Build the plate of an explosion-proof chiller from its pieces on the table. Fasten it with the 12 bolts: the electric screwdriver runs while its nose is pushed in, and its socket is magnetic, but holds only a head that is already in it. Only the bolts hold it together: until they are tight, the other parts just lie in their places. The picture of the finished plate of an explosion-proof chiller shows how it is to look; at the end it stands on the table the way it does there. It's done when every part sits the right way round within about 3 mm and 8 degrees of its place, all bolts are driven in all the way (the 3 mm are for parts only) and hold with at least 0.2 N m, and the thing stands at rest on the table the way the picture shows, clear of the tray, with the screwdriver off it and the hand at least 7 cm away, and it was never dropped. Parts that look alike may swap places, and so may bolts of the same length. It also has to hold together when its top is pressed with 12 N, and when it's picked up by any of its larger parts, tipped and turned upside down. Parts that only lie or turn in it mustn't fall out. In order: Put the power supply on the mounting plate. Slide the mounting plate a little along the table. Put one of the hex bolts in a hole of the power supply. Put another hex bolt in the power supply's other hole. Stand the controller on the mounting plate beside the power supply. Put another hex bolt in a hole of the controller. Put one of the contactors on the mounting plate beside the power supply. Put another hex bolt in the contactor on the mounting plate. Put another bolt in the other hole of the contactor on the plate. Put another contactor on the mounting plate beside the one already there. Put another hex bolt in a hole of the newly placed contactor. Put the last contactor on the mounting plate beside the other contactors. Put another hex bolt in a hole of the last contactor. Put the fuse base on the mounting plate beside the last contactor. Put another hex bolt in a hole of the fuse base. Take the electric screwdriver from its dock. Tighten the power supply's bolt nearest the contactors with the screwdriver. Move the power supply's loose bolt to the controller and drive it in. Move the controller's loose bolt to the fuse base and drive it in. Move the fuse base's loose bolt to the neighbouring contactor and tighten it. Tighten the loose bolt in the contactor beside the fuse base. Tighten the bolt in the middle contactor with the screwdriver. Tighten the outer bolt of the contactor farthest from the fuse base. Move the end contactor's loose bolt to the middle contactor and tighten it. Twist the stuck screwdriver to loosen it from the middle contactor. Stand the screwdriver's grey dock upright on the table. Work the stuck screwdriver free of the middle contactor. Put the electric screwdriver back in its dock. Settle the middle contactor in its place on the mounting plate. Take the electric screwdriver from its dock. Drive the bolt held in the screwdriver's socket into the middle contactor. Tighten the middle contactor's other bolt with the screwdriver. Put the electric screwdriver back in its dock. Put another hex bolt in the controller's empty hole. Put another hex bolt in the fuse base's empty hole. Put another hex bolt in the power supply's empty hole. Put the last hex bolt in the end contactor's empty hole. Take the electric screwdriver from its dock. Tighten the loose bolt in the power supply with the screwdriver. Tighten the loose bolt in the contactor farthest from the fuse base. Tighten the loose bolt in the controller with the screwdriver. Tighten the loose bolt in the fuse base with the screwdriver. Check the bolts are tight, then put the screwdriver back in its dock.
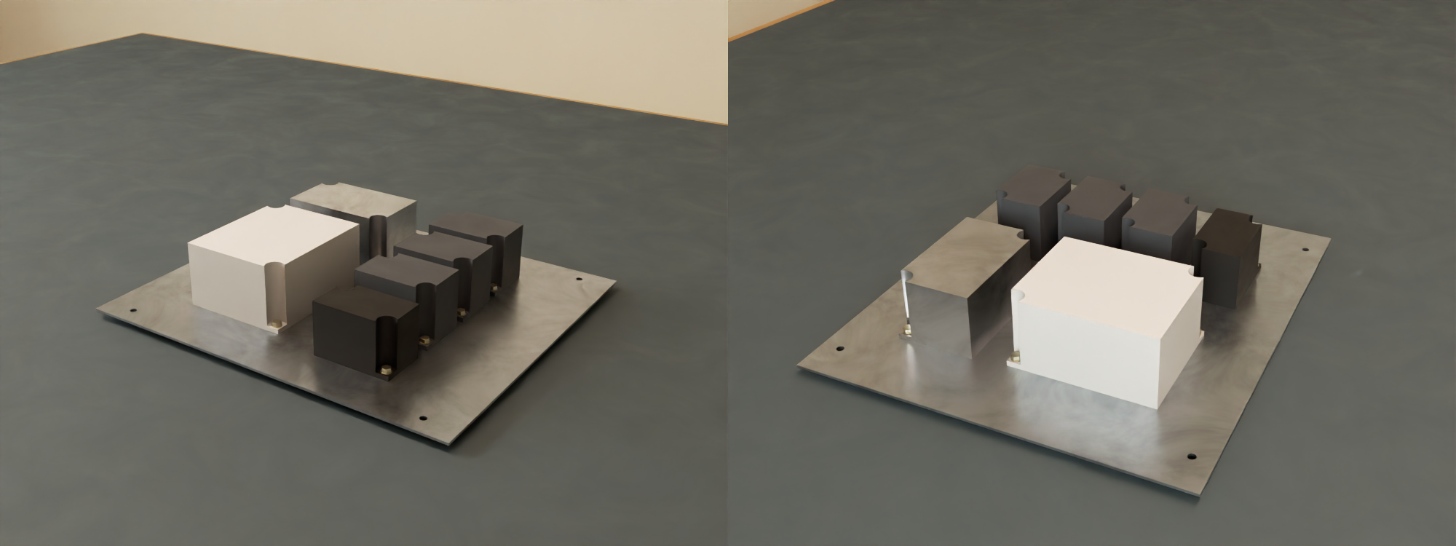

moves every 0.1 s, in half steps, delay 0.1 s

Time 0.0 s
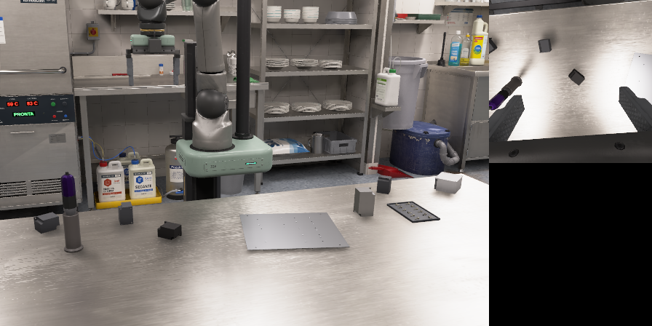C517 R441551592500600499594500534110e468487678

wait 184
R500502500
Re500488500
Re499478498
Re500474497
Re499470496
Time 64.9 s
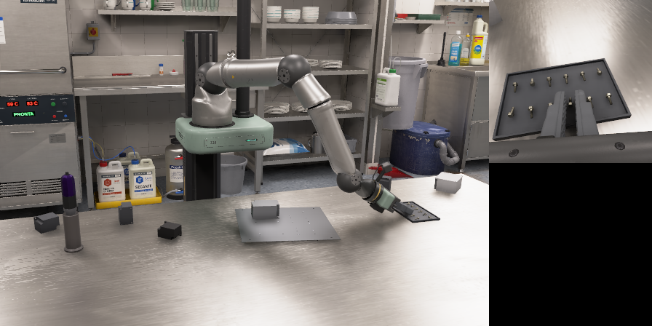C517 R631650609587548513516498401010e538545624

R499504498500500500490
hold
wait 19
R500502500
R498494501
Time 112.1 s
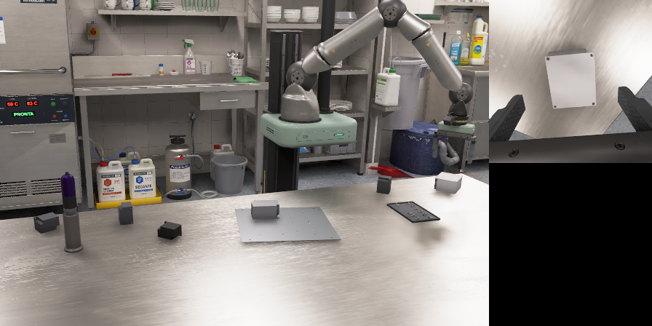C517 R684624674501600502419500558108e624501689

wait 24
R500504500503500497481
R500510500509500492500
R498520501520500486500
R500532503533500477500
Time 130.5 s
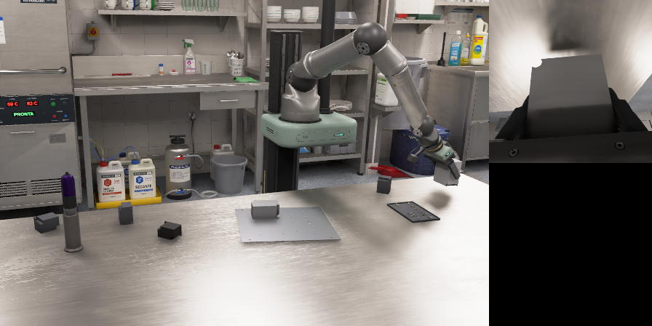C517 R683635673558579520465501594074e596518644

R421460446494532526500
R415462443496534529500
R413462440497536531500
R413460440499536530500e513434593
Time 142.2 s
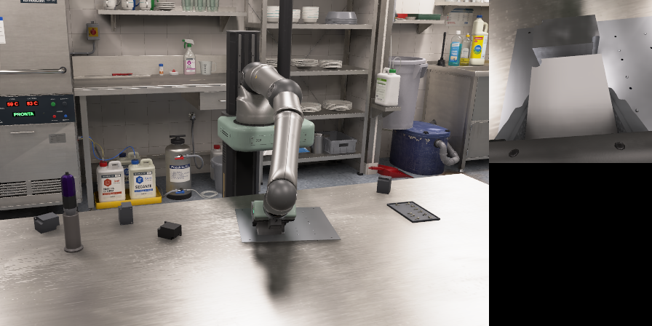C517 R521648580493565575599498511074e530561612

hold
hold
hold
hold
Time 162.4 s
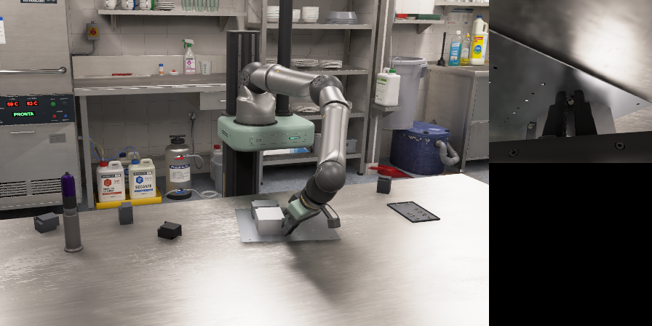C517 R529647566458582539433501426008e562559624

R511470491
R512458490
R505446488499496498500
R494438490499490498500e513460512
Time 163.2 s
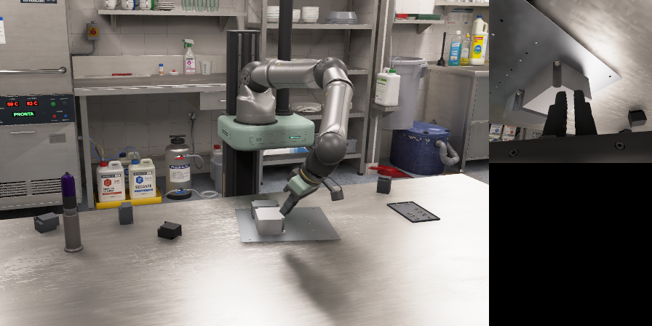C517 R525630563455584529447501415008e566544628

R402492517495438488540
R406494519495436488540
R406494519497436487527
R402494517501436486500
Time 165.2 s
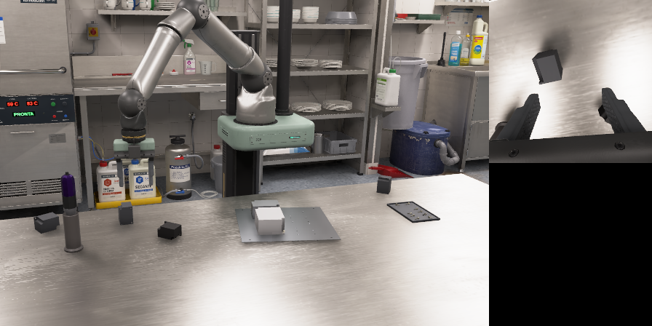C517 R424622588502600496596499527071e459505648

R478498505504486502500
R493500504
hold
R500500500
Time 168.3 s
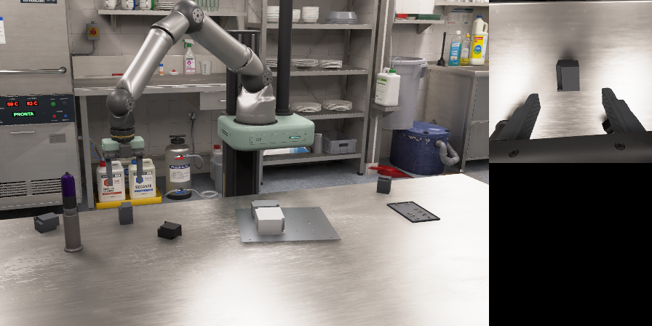C517 R418622591501600499592499540071e456507649

R500504500494502500500
R500512500488502495500
R500524503475500489500
R497536503460502484500
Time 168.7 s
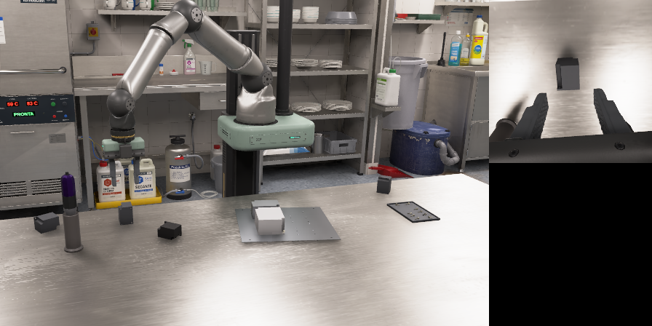C517 R418623590503600495592500539052e454507650

R497542503451504479500
R495548504445504478500
R494548502446504480500
R494542500455504483500
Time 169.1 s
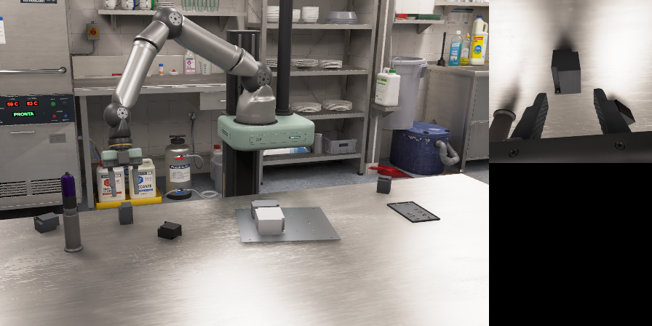C517 R418632591516591461593500538052e436515670

R498538494467502489500
R502536490479502494500
R504534489
R502532490
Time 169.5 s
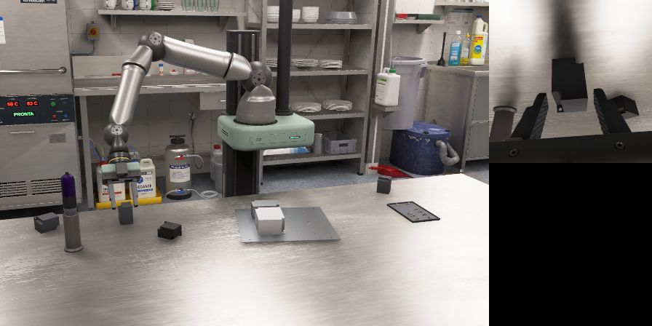C517 R417641590522576439593501535052e422534688

R502526493
R502516496
R502508499
R500504500500500500460
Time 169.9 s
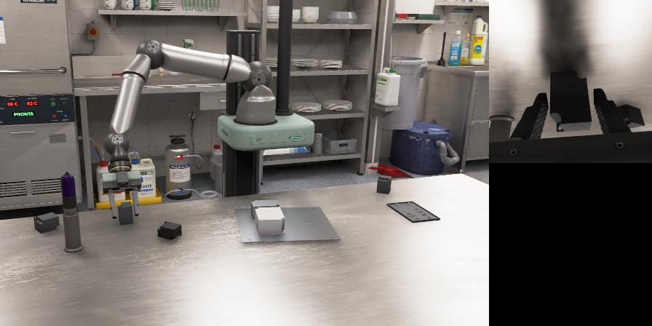C517 R417646589522576439594501535052e421539686

R500500500500500500460
R500500500500500500460
R500500500500500500490
R500500500500500500490
R500498500500500500490
hold
R500500500
hold
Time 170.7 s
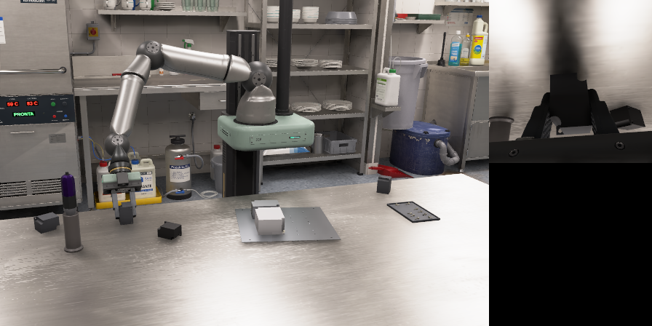C517 R418647589522576439594501535037e421540686

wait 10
R500494500
R500488500
R510478502501496502500
R522470505507492502500
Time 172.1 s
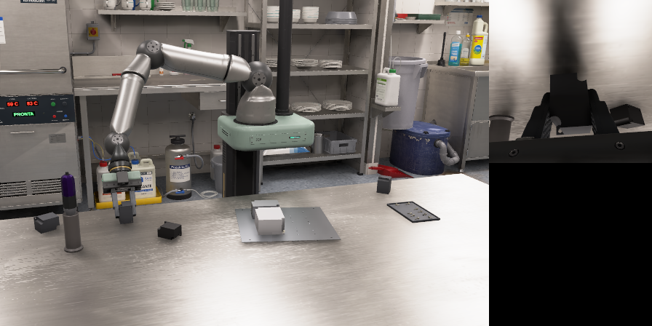C517 R417646589522576439594501535037e421539686

R543468508514488504500
R567470511521482509500
R582472517524476513500
R591474518529474515500
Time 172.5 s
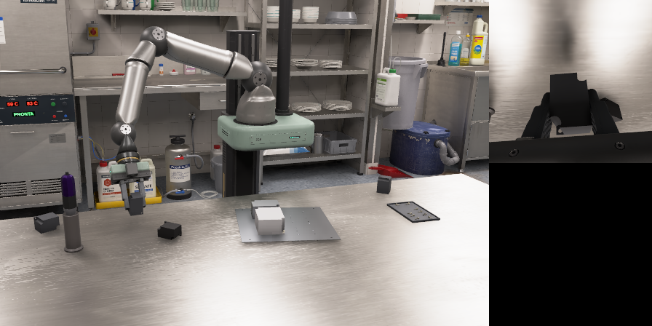C517 R429638591524584451589502546037e430520676

R594476518530472517500
R595478517530472520500
R596476518528472521500
R597474515527472522500
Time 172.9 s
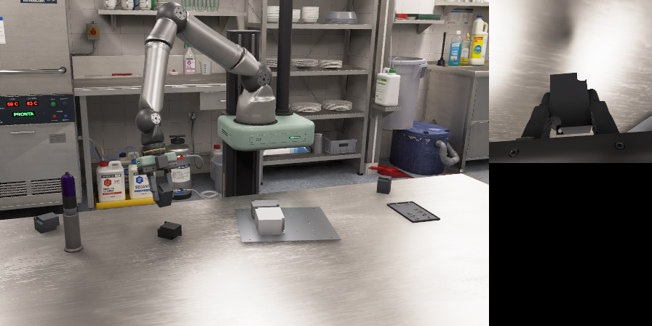C517 R448634595521594472579501562037e446507662

R592476516525472523500
R589476516526472525500
R589478516525470526500
R591482515522470529500
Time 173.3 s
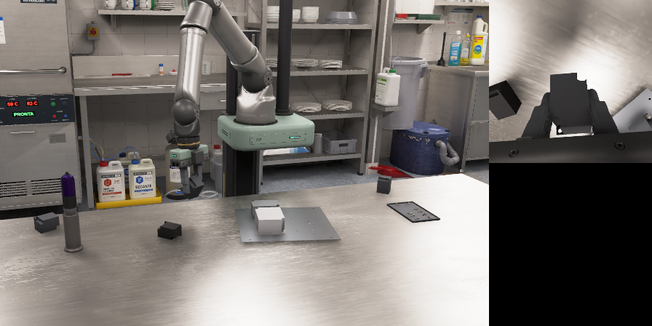C517 R471628599505600496561500579037e480493646

R589490516519472529500
R591496515517472530500
R593502513517470533500
R594506512516470534500
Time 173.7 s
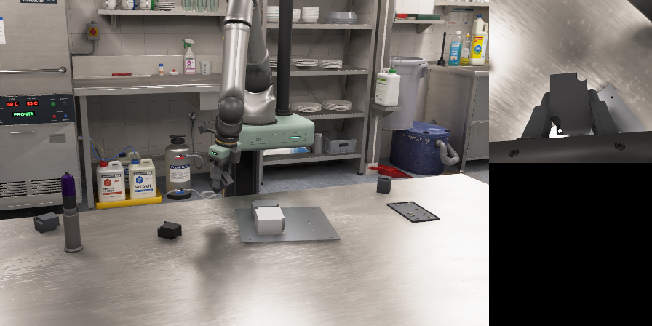C517 R488627602485599508545499590037e502491641

R593508511513472534500
R590506508510472533500
R590506508510470533500
R593508508507470533500
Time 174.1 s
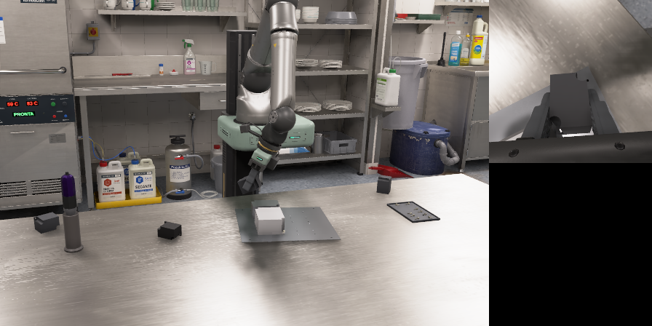C517 R508628605459590511524499597037e531495638

R595508507504472533500
R593508505503472534500
R583510503500474531500
R568516503501478526500
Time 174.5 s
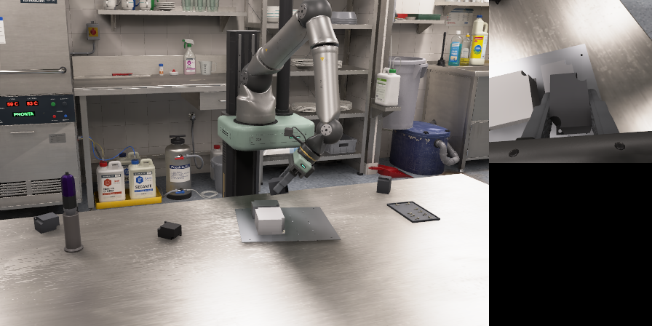C517 R529630606435576503502498600037e556505641

R547526503500484518500
R527536501498492510500
R513540500500496503500
R503540500
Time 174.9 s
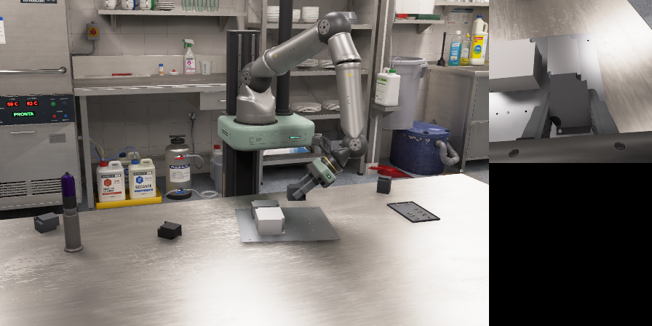C517 R540636607425565494490498599037e569515643

R498534501500500500500
R498524501
R500512500
R502504499
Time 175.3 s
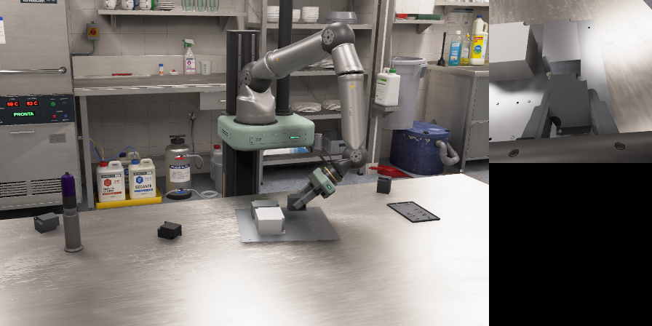C517 R540643607424565493489498599037e572522641

hold
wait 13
R501502502
R501504502
R500508500
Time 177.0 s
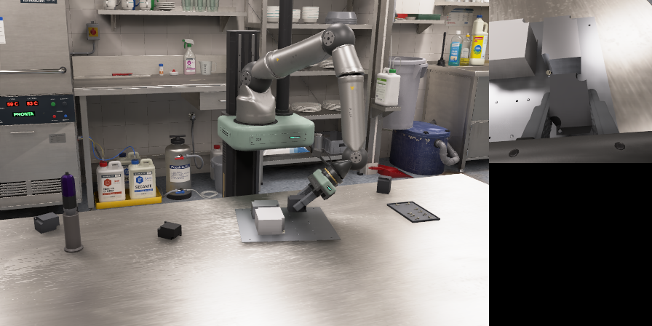C517 R540644607425565493489498599037e572522641

R500512500
R500512500
R500510500
R502506499
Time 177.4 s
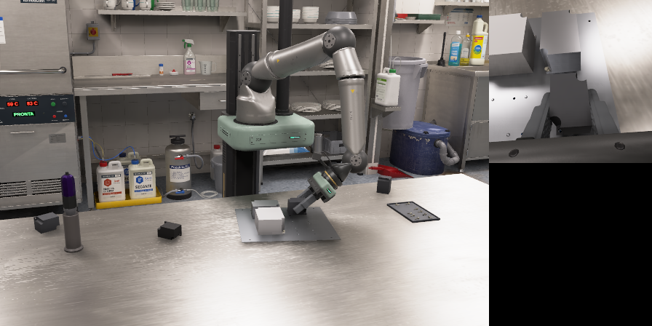C517 R540647607425565493489498599037e572524641

hold
R502502499
hold
R503502500
R503502503
R501502504
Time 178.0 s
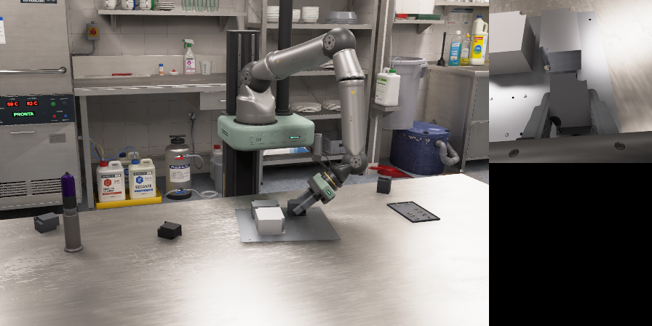C517 R540647607424565494489497599037e573525640

hold
R500502503
R498502501
hold
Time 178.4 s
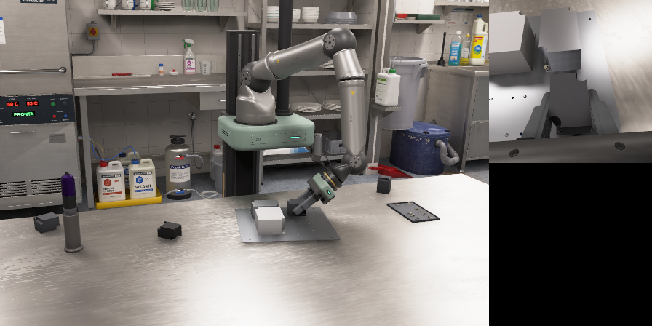C517 R540647607425565493489498599037e573525640

R500502500
hold
hold
hold
hold
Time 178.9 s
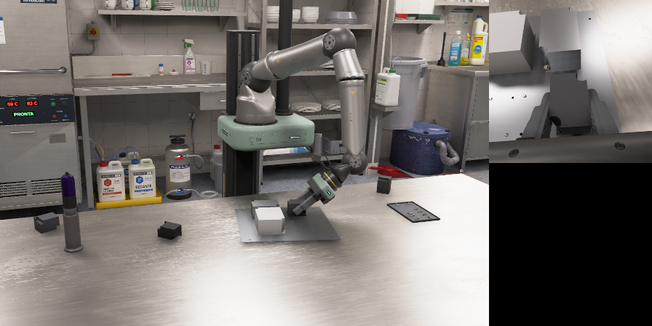C517 R540647607425565493489498599037e573525640

hold
hold
hold
hold
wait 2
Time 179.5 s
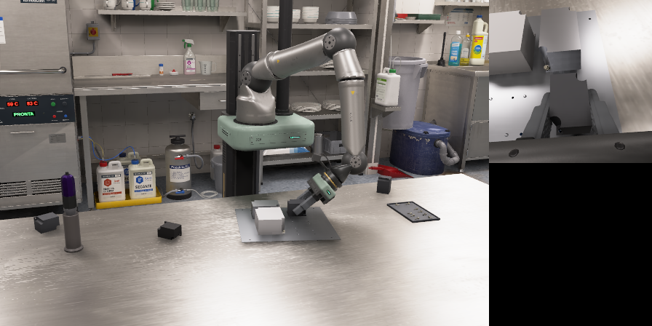C517 R540647607425565493489498599037e573525640

hold
hold
hold
hold
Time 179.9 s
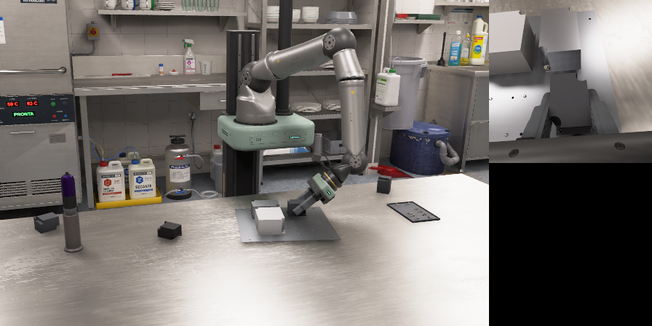C517 R540647607425565493489498599037e573525640

hold
hold
hold
hold
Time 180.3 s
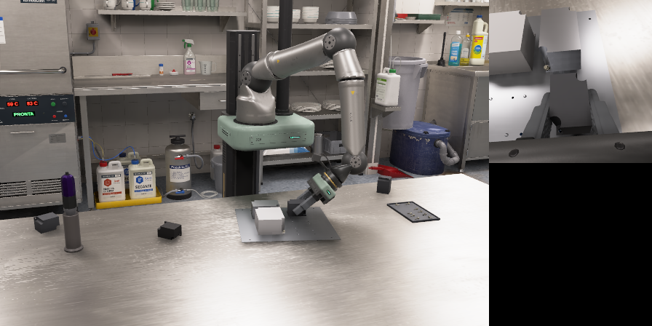C517 R540647607425565493489498599037e573525640

hold
hold
hold
hold
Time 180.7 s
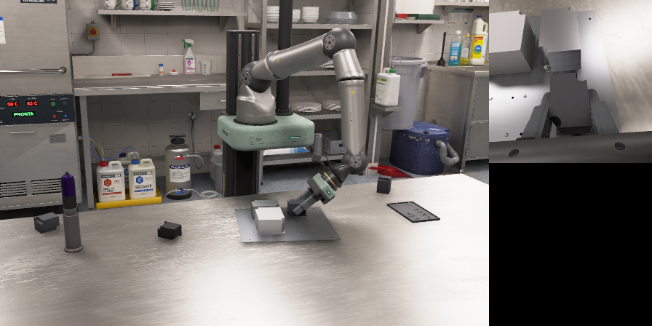C517 R540647607425565493489498599037e573525640

hold
hold
hold
hold
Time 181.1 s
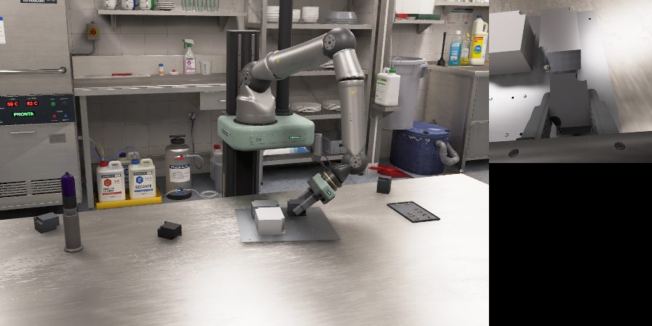C517 R540647607425565493489498599037e573525640

hold
hold
hold
hold
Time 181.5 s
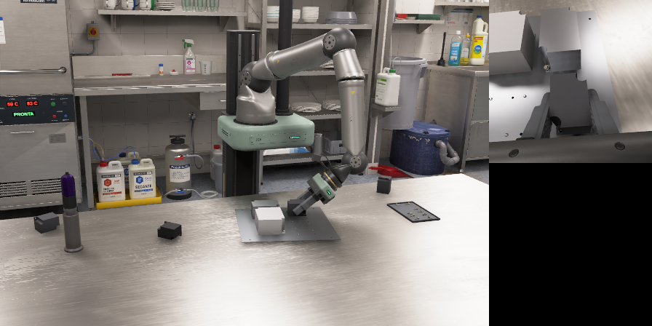C517 R540647607425565493489498599037e573525640

hold
hold
hold
hold
hold
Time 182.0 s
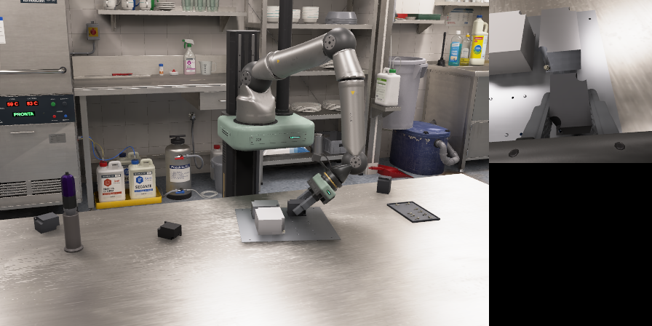C517 R540647607425565493489498599037e573525640

hold
hold
hold
hold
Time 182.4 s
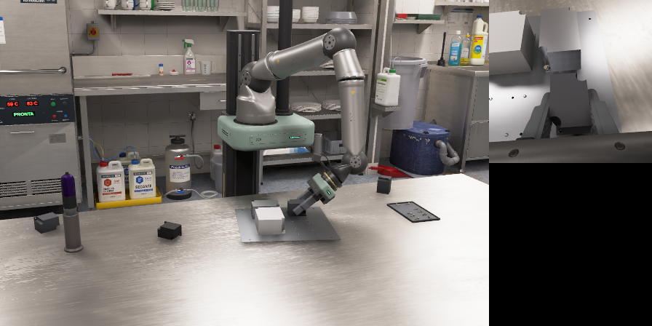C517 R540647607425565493489498599037e573525640

hold
hold
hold
hold
hold
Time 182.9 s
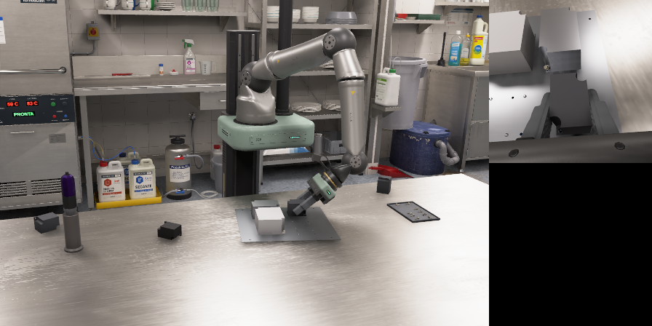C517 R540647607425565493489498599037e573525640

hold
hold
hold
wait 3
R500502500500500500514
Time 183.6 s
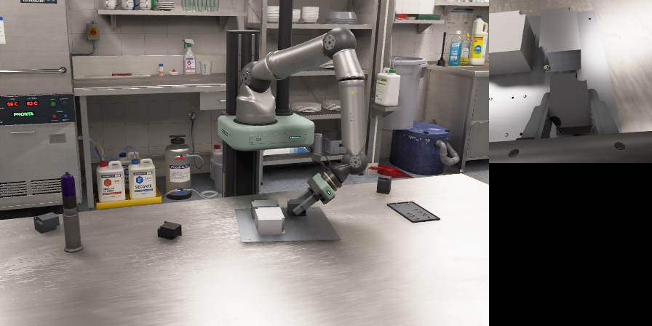C517 R540647607425565493489498599037e573525640

R500502500500500500512
hold
hold
R501494502
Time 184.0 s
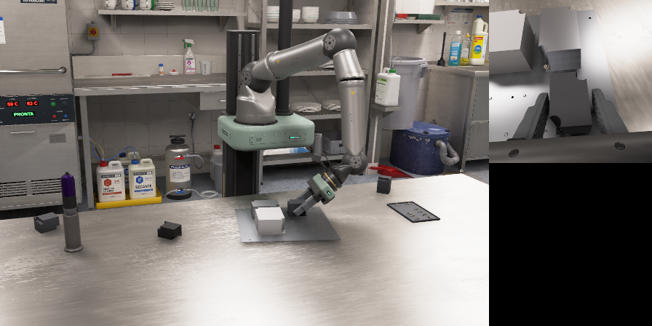C517 R540648607425565493489498599049e573525640

R504486502
R508472501
R514456501
R525450502
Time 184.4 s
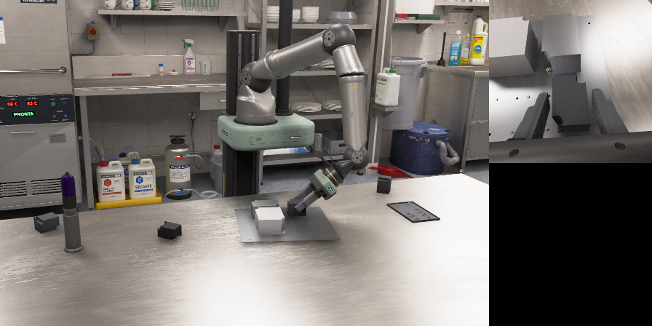C517 R541643607425565493489498599049e572523641

R544454502500498503500
R564470501501494507500
R581488500501492510500
R592500501499492511473
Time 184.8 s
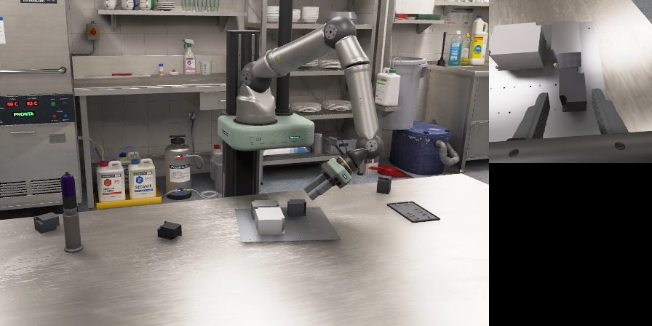C517 R553635607423563491486498599049e573517646

R598506501498490513500
R599506500498490513500
R602504500498490513500
R598504501498490510500
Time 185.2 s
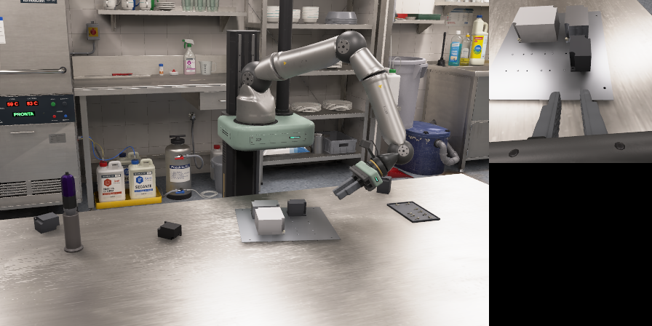C517 R575635607418555485480497598022e583528651

R589506500498490510500
R570506499496492508500
R548506498497494505500
R527504498
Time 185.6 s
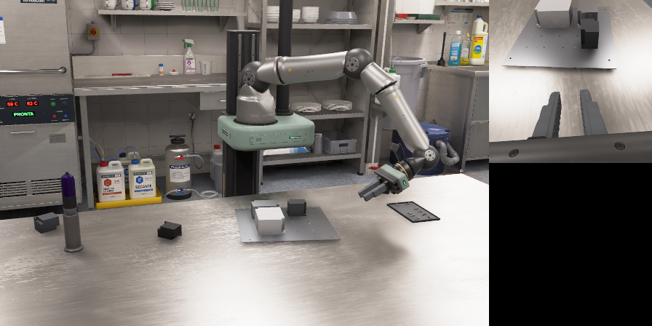C517 R593636607416549478474498596022e591541655

hold
R502500499500500500500
hold
R500500500
hold
